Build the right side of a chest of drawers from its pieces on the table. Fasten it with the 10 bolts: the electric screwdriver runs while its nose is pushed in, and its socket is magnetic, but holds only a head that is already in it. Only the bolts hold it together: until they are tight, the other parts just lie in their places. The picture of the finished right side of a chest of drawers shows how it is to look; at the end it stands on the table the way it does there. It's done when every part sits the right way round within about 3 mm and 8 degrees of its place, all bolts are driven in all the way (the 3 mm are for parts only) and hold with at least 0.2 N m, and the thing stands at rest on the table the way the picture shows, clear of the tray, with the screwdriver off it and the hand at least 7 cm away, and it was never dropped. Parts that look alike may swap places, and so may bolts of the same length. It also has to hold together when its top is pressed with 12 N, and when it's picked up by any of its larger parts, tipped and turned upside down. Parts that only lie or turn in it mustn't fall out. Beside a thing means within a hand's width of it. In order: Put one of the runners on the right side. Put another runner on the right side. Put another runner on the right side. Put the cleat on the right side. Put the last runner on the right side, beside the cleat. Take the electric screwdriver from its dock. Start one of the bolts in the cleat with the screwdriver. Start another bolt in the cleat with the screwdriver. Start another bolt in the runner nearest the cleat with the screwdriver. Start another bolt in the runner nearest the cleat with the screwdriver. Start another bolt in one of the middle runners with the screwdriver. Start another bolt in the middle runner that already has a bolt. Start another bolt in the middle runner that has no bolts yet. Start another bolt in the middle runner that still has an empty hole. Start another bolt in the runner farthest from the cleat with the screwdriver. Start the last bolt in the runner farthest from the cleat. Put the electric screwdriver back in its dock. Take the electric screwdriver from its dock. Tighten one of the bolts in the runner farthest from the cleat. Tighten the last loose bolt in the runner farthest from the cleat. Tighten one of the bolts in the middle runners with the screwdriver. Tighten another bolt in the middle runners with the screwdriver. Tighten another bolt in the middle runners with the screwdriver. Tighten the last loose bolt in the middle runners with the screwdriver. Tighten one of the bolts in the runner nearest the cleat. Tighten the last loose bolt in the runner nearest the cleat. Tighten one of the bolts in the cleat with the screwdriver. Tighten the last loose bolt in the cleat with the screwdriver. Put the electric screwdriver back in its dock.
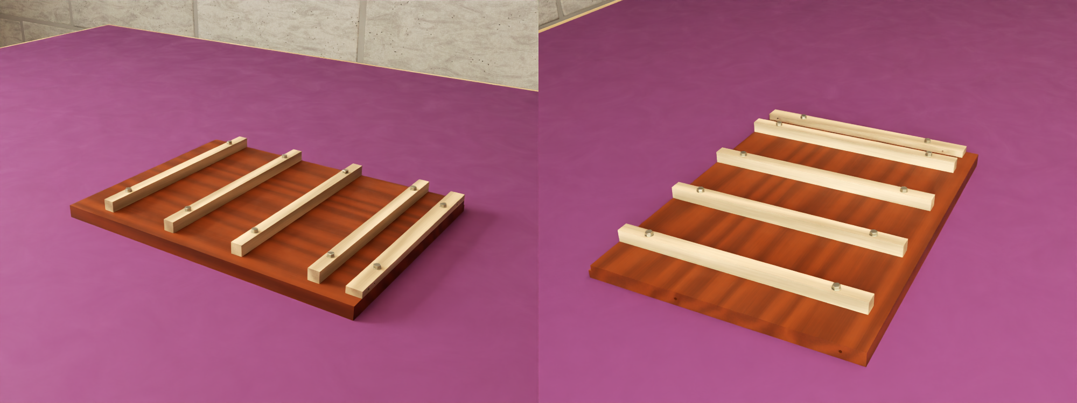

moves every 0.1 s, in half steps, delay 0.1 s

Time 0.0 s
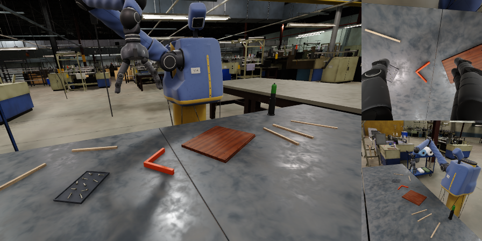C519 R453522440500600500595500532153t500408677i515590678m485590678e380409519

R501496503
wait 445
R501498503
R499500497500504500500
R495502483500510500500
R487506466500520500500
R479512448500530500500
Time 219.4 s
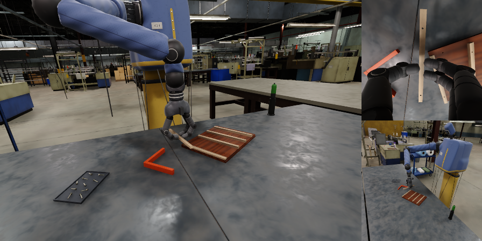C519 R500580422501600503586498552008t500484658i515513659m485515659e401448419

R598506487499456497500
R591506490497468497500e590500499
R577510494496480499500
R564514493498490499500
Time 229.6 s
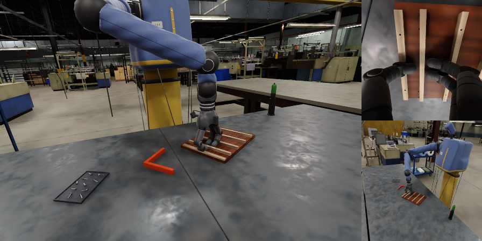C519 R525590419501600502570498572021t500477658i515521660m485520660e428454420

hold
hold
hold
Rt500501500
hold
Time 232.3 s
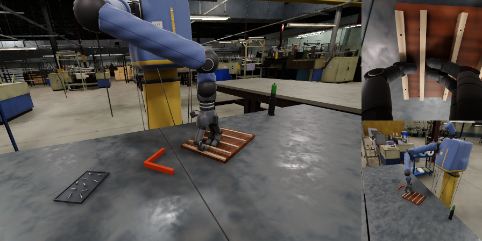C519 R525590419502600502570497572020t500478659i515521660m485520660e427454420

hold
hold
Rt500499500
hold
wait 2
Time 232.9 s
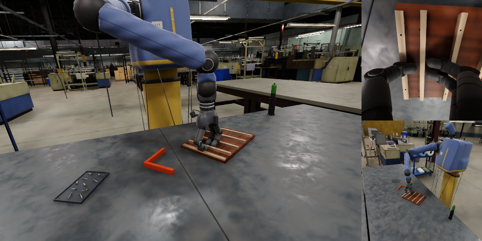C519 R525590419502600502570497572021t500478659i515521660m485520660e427454420

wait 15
R501496503t500498500i500502500m500502500
R501488503t500497500
R501482503500498500500
R501476503497494503500t500499500
R501478503496492505500t500501500
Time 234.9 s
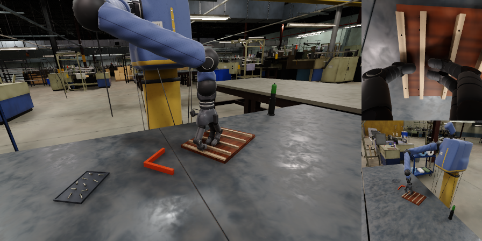C519 R525588419502600502569498573025t500475659i515522660m485522660e427452419

R503490503
R501504503499498502500
R501508503499498502500
hold
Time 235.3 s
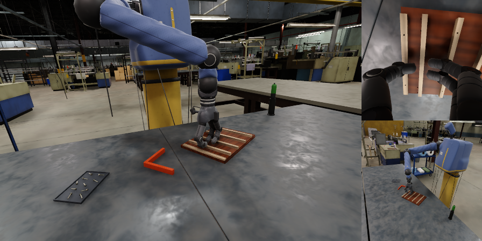C519 R525587419499600500566500575024t500476659i515523660m485522660e429452420

hold
hold
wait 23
R501500503
R501504503
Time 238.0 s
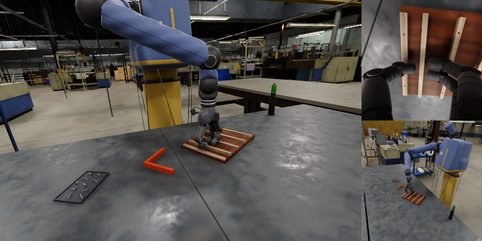C519 R525587419499600500566501575024t500476659i515523660m485522660e429452420

R501508503
R501508503e506504500
R503506503
R503504503
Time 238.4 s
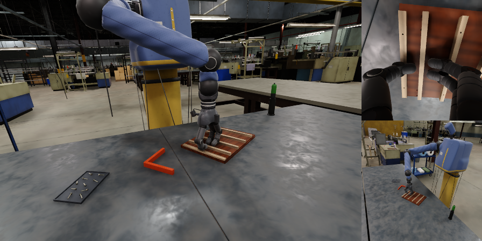C519 R525589419499600500566501575024t500476659i515523660m485522660e430453420

R501502503
R499502504
R501502503
hold
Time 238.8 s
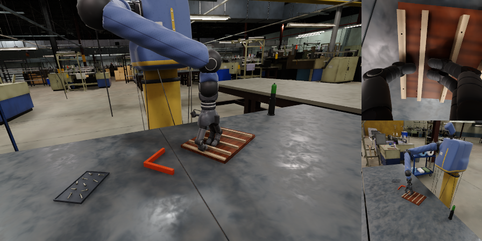C519 R525590420499600500566501575024t500476658i515523660m485522660e431453420

R501496503
hold
hold
hold
hold
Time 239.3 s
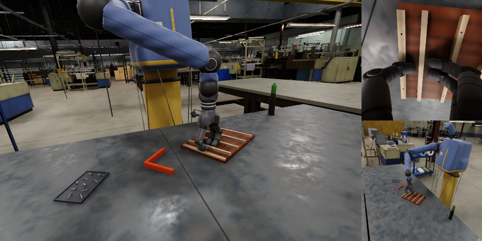C519 R525590420499600500566501575024t500476659i515523660m485522660e431453420

hold
R502500501
R502502501
R501504503t500505500i500495500m500495500
hold
Ri500495500m500495500
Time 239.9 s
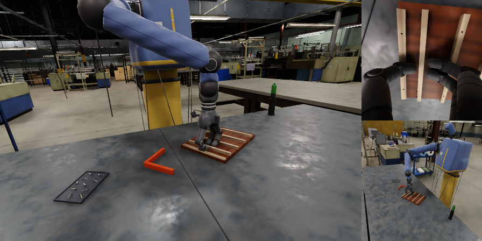C519 R525590419499600500566501575019t500479658i515520660m485520660e431453420

R501502503t500503501i500495500m500495500
Ri500495500m500495500
Rt500503500
Rt500500499i500499500m500499500
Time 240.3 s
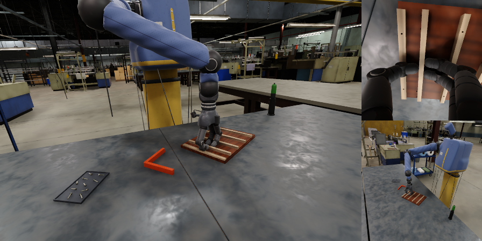C519 R525590419499600500566501575009t500483659i515514660m485514660e431453420

Rt500504498i500497498m500496498
Rt500507496i500494496m500494496
Rt500508496i500493496m500493496
Rt500507497
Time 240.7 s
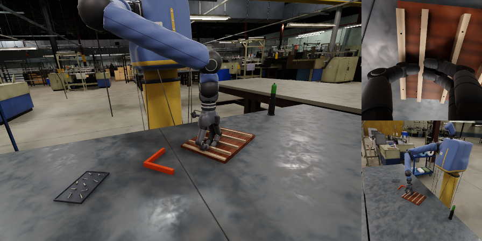C519 R525590420499600500566501575005t500485657i515512658m485512659e431453420

Ri500495499
Rt500505498m500495499
Rt500504499i500496499m500496499
Rt500503499i500497499
Rt500501499i500498499m500498499
Ri500499500m500499500
Rt500501500m500498500
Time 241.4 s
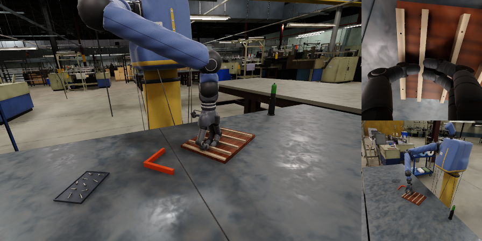C519 R525591420499600500566501575004t500485657i515512659m485512659e431453420

Ri500499500m500499500
Ri500498500m500498500
Ri500499500
Rm500499500
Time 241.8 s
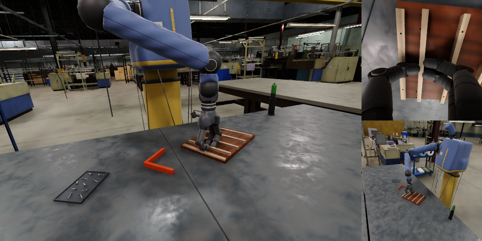C519 R525591420499600500566501575004t500485658i515512660m485512660e431453420

Rt500500501
hold
hold
hold
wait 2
